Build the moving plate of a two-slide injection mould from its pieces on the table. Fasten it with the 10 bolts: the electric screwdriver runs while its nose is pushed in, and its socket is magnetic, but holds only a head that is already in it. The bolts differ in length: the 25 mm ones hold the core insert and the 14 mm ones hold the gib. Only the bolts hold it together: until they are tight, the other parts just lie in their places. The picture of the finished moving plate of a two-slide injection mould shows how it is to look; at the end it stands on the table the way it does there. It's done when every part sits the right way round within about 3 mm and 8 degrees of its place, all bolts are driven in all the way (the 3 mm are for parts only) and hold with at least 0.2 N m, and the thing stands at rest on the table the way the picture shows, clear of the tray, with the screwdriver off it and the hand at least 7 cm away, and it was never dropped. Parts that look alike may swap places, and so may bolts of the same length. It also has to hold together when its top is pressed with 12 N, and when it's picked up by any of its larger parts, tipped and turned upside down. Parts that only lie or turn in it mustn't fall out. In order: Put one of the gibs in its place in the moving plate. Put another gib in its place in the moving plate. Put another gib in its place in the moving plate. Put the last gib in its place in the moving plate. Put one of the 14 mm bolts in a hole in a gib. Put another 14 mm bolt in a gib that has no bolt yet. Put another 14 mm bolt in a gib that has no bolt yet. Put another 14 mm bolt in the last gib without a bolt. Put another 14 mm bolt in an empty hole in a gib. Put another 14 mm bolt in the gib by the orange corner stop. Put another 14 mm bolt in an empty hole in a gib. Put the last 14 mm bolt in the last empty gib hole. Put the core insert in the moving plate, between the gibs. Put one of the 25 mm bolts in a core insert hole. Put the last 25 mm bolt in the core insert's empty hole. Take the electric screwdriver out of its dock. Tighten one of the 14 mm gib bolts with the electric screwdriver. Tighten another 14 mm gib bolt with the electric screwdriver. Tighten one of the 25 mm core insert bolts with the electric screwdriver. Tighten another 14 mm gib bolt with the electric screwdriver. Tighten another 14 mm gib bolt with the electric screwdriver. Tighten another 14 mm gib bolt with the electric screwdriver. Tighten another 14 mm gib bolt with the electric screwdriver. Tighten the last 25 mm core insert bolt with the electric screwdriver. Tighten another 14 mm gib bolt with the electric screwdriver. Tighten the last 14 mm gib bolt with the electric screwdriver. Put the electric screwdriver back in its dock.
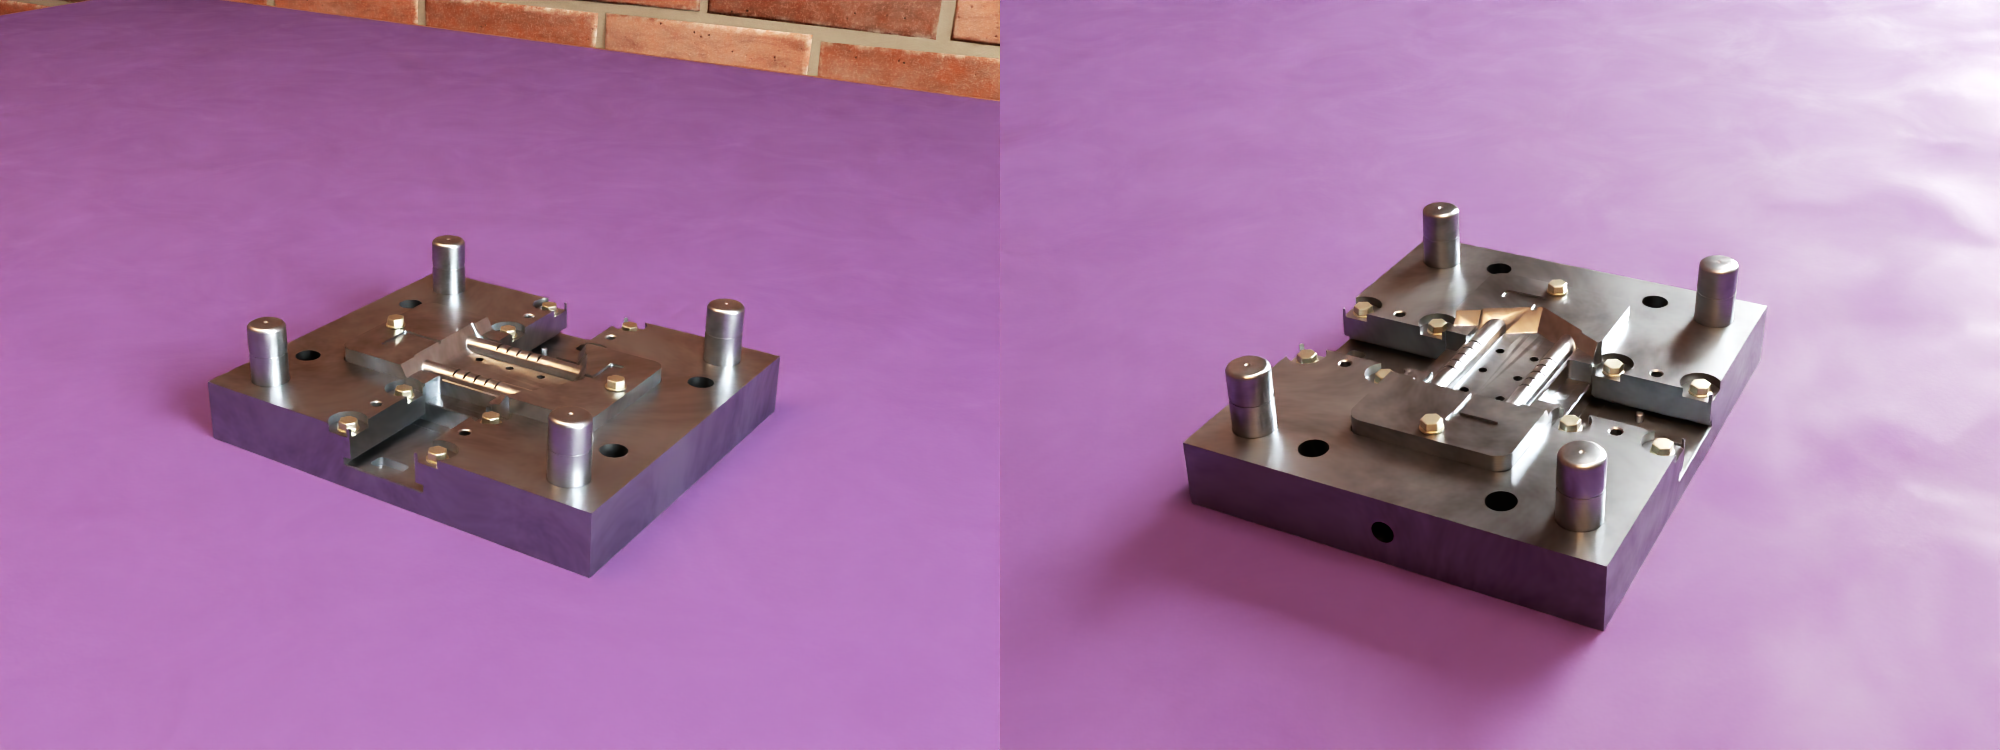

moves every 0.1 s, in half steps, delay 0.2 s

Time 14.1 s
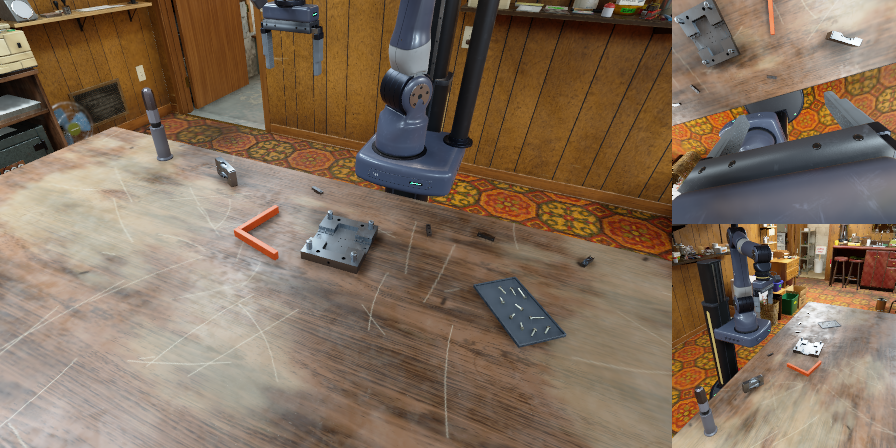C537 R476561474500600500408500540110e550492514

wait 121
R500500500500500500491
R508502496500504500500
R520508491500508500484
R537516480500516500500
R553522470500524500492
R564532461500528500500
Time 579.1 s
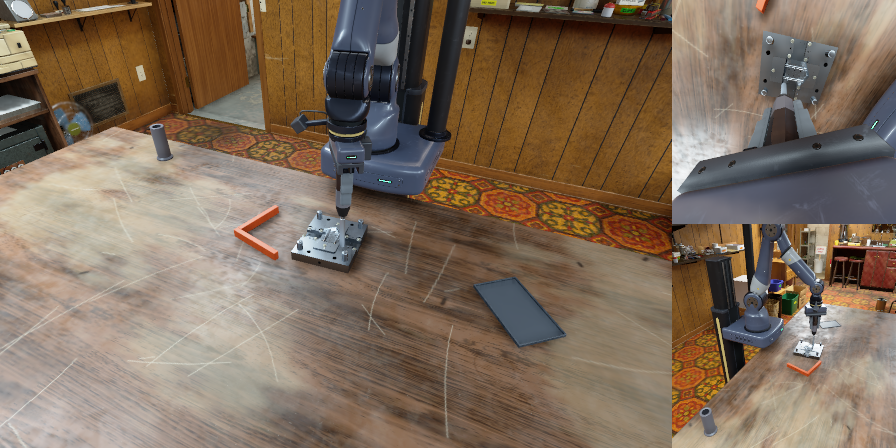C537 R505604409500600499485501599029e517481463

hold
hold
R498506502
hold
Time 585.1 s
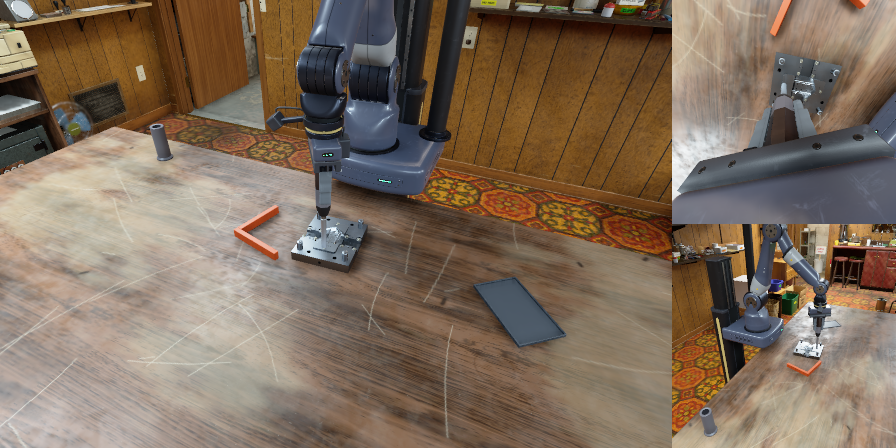C537 R496601405500600499485501599029e514482462

R498506504
hold
R498508504
hold
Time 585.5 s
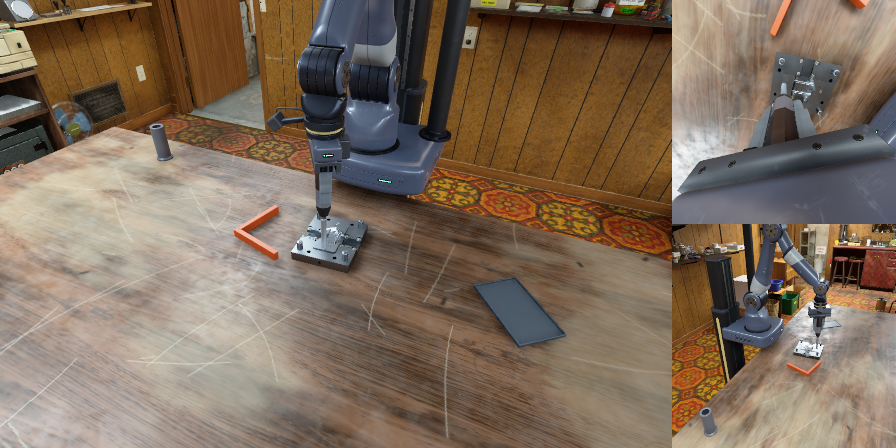C537 R496601405500600499485501599029e514482462

hold
hold
hold
hold
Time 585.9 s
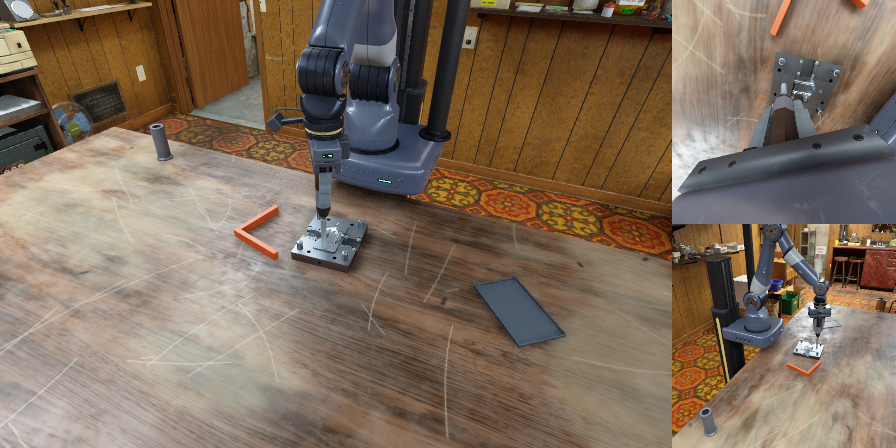C537 R496601405500600499485501599029e514482461

hold
hold
hold
R498508504
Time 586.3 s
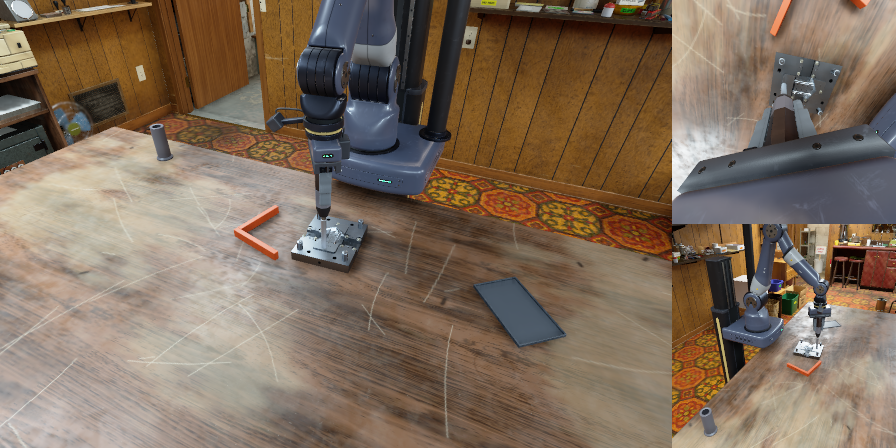C537 R496601405500600499485501599029e514482461

hold
hold
hold
hold
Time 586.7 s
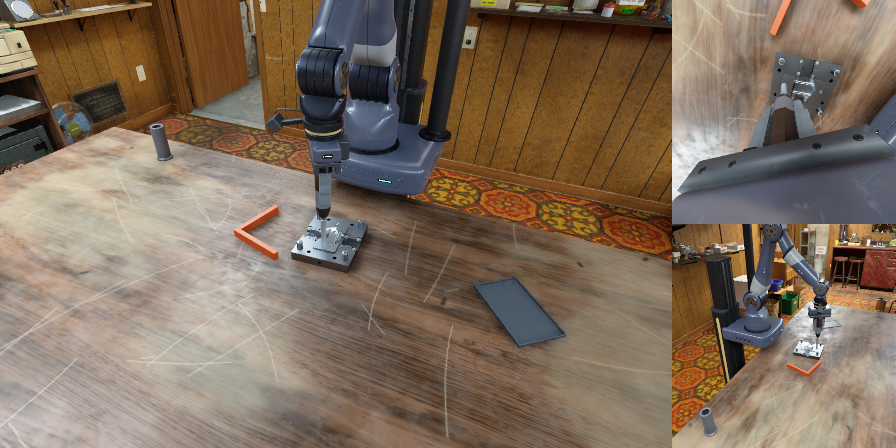C537 R495602405500600499485501599029e514482461

hold
hold
hold
hold
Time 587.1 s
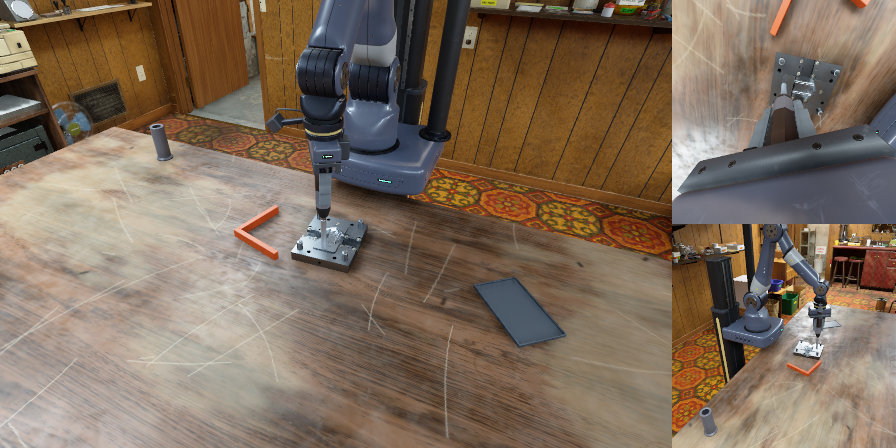C537 R496602405500600499485501599029e514482461

R498508504
hold
hold
hold
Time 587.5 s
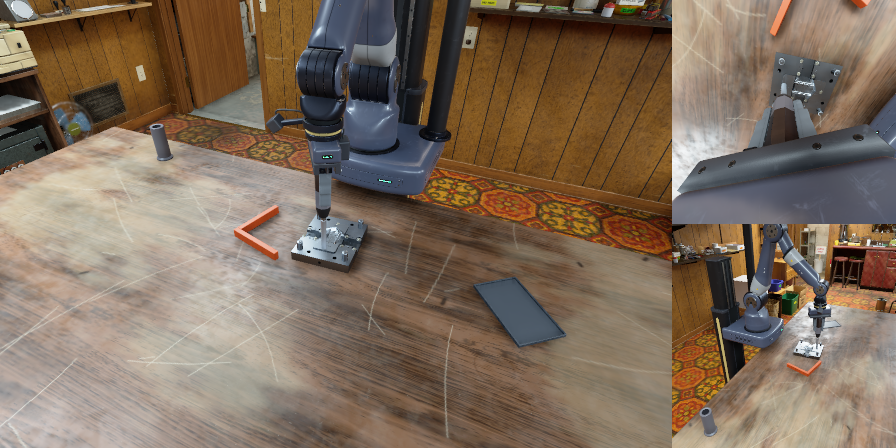C537 R495602405500600499485501599029e513482461

hold
R500506504
hold
hold
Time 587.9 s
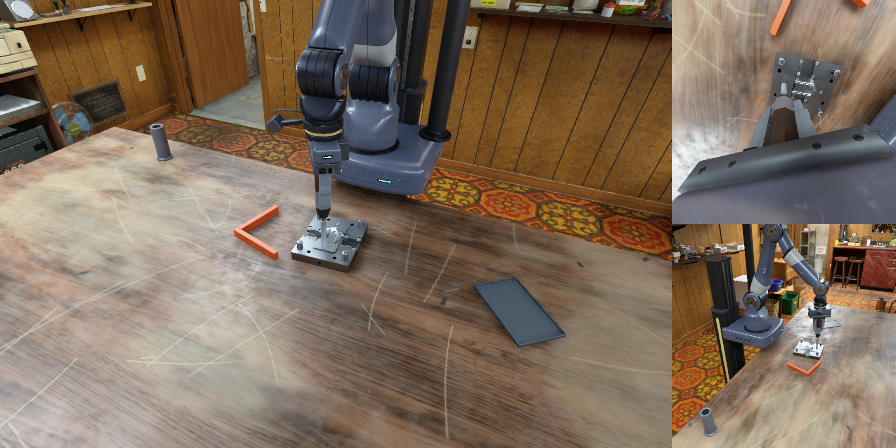C537 R495602405500600499485501599029e513482461

hold
hold
hold
hold
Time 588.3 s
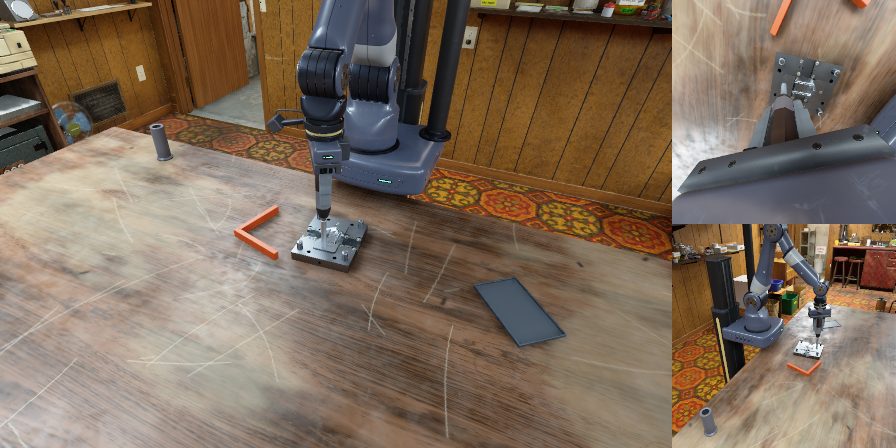C537 R496602405500600499485501599029e514482461

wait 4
R500502504
R498498504
R498492506
R494488510
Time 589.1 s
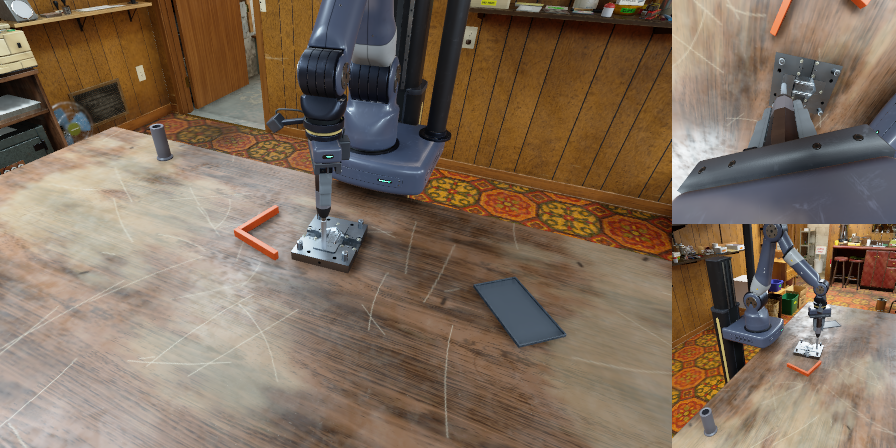C537 R496602405500600499485501599029e514482461

R491480520
R485478531
R484486535
R484498535
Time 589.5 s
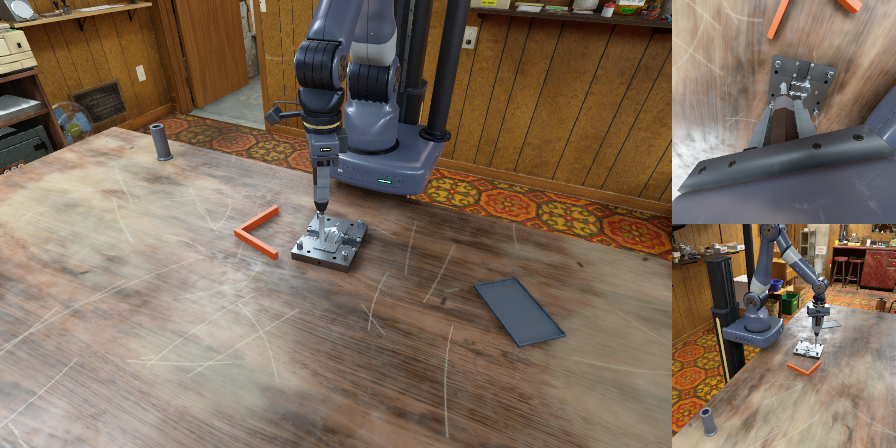C537 R494599407500600499485501599029e514481464

R487508529
R491512516
R496514506
R498512502
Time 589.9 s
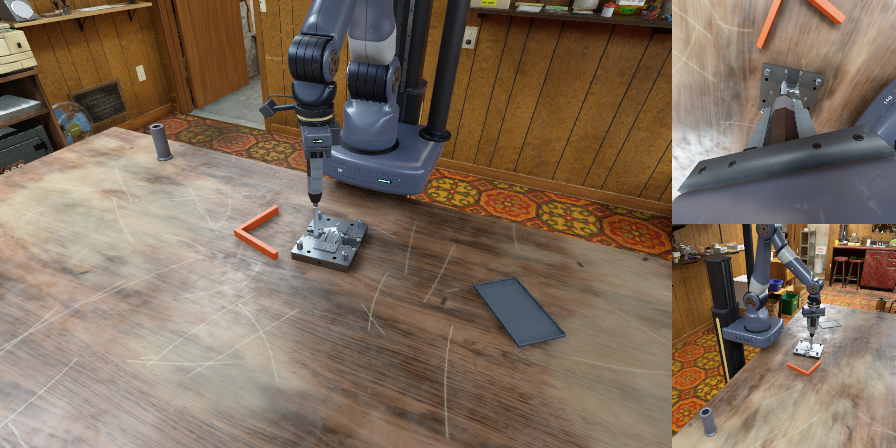C537 R491599414500600499485501599029e514480469

R498510502
R500508502
R500510502
R500510500
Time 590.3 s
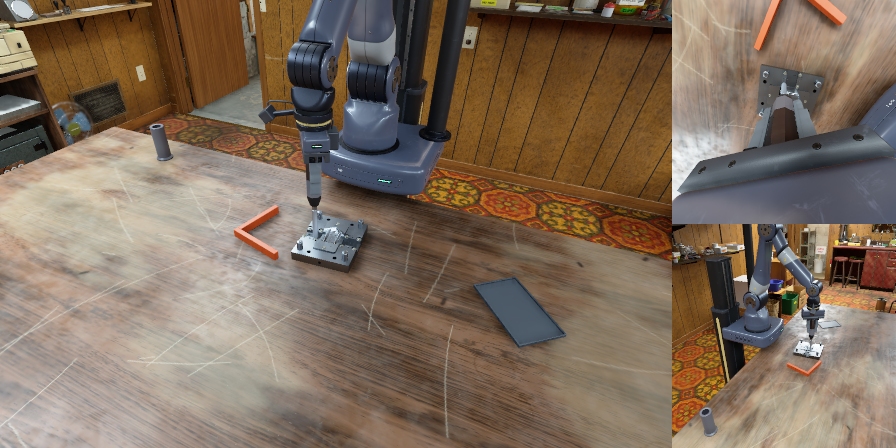C537 R491602414500600499485501599029e513480467

R500510500
R500510502
R498510504
hold
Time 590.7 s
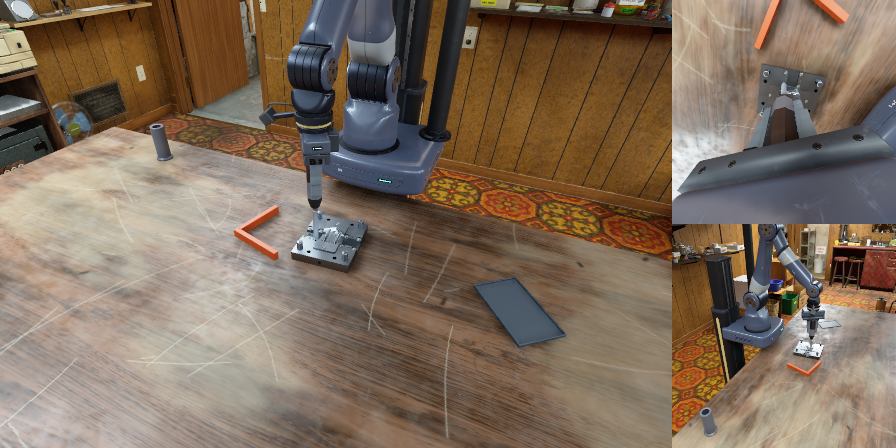C537 R491602414500600499485501599029e513481466

hold
hold
hold
R498510504
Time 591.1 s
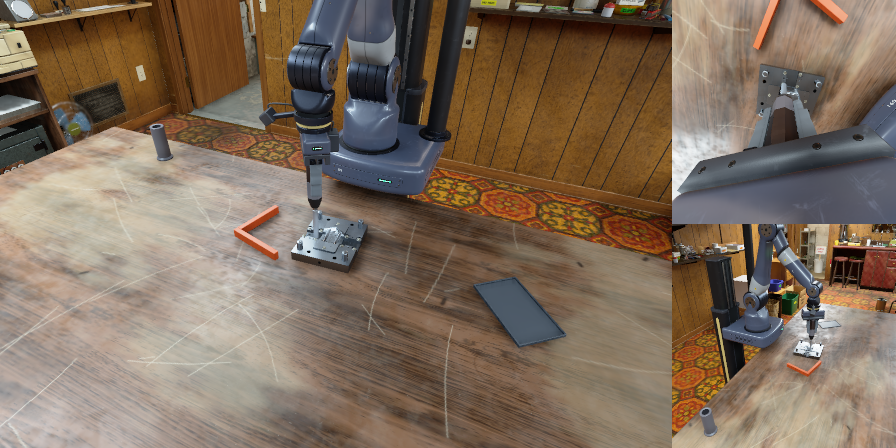C537 R491602414500600499485501599029e513481466

hold
hold
hold
R498512500
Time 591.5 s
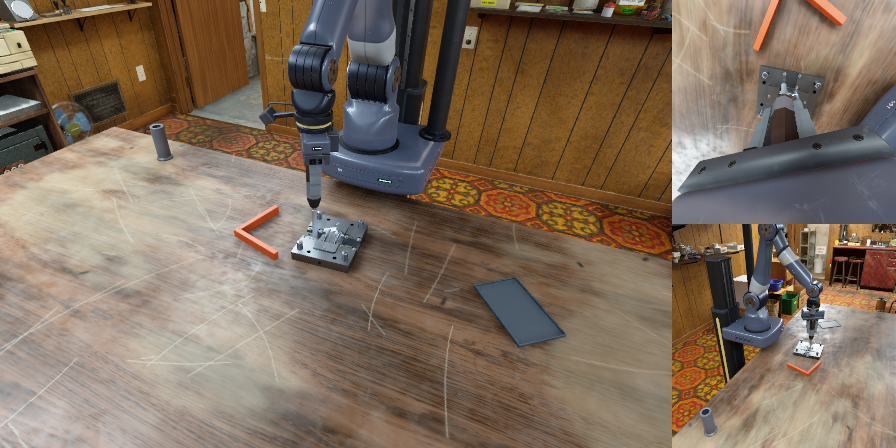C537 R491602414500600500485500599029e513481466

R498512504
hold
hold
hold
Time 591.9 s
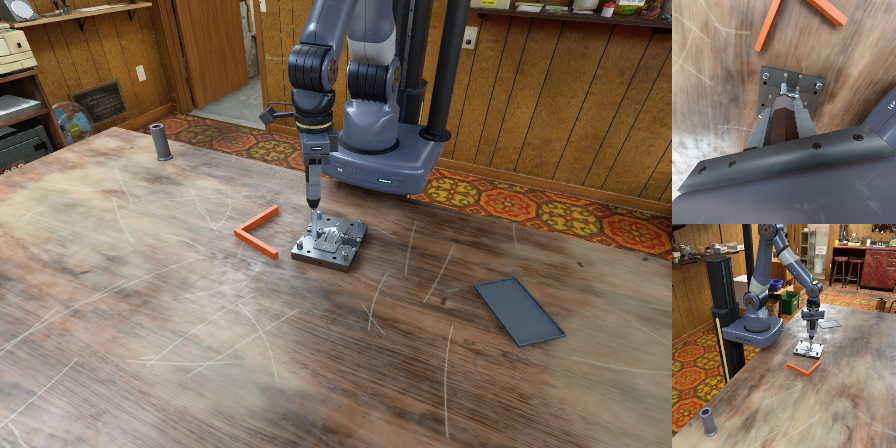C537 R490602414499600500485500599029e513481466

R496514500
R498514504
hold
hold
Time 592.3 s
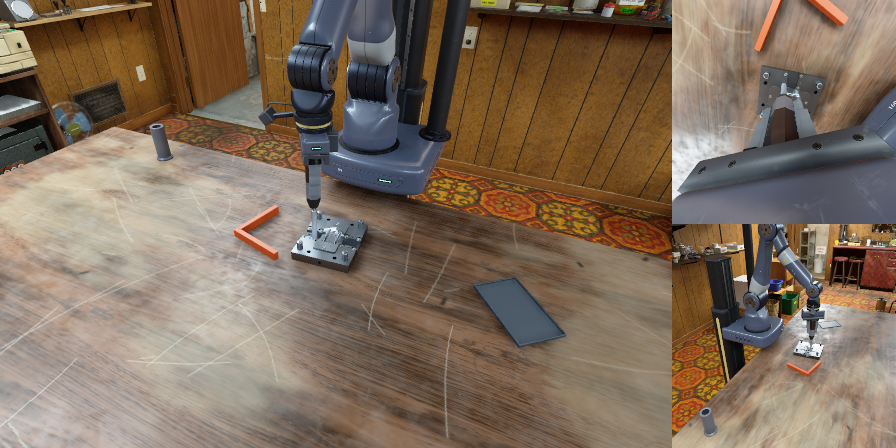C537 R490603414499600499485501599029e513481466

hold
hold
hold
R502516504
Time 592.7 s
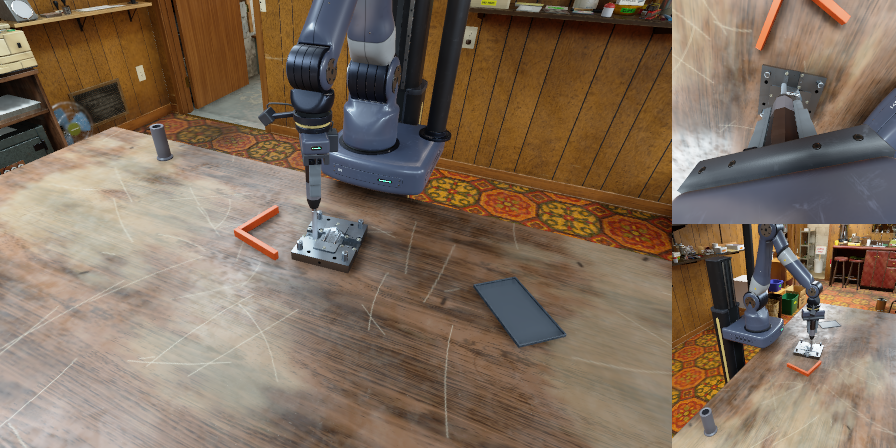C537 R490603414499600498485502599029e513481466

hold
hold
hold
R502516506
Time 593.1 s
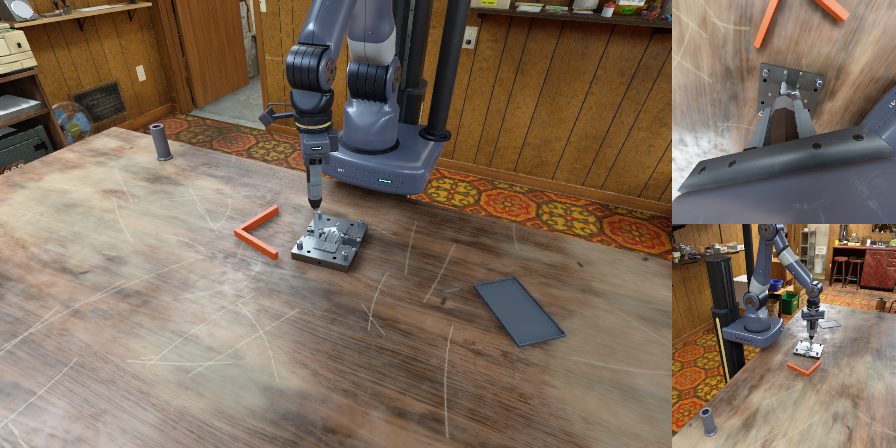C537 R491603414501600498485502599028e512481466

hold
hold
hold
hold
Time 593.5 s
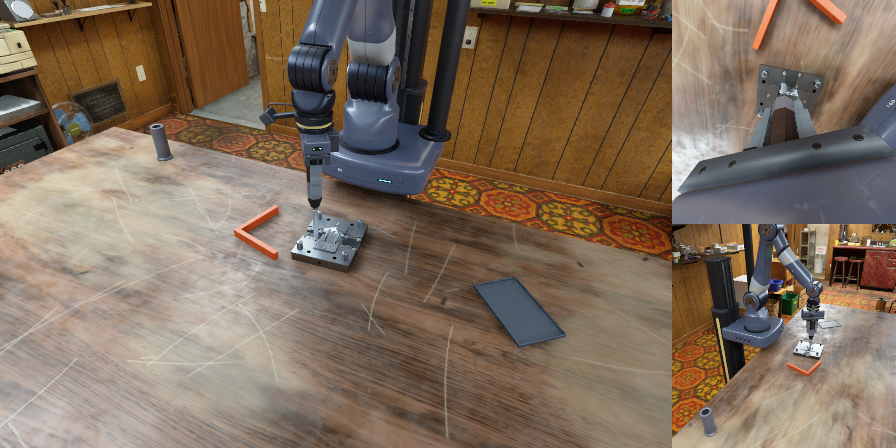C537 R491603414501600500485500599029e513481466

hold
hold
hold
R498516500
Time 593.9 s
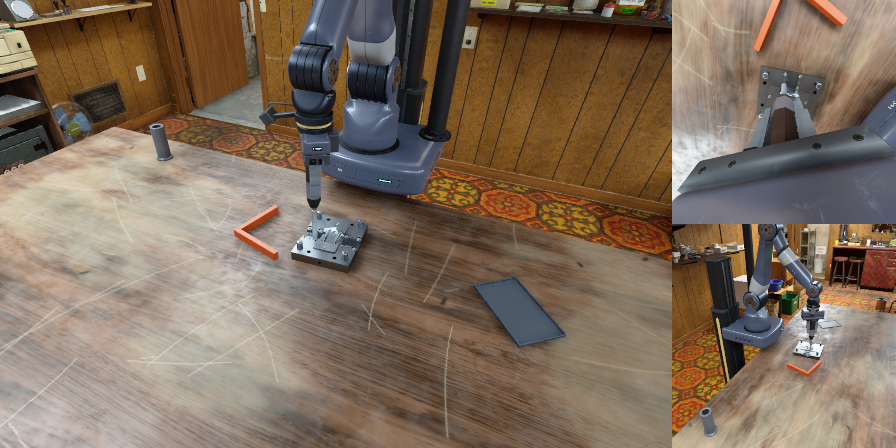C537 R491603414499600500485500599029e513481466

hold
R500518502
R502516500
hold
